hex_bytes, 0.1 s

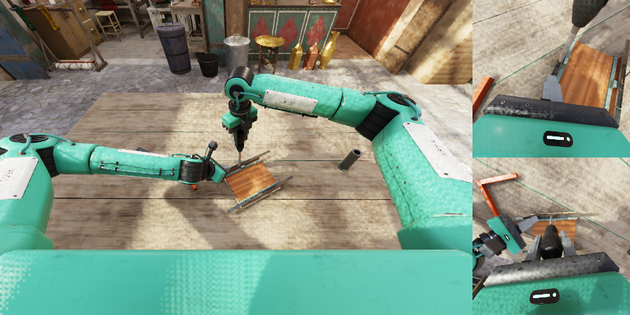R 13 437 424, 2 100 -1, 81 0 59, 37. L -39 579 392, 50 70 51, 71 0 -70, 0. Base. Head 0 52. Camera 633, 0 79 61, 100 0 0

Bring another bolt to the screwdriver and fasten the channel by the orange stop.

7F5805808800800800BF2800800800800800800FFF800800800800800
